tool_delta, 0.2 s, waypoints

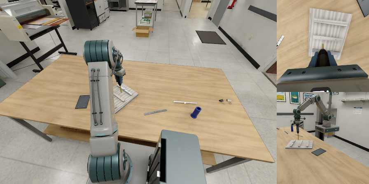R -154 593 676, 0 100 -1, -87 0 49, 30. Base. Head -80 47. Camera 785, 0 73 68, 100 0 0

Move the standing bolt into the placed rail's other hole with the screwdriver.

R447452502500500501490 B500500500 E502500
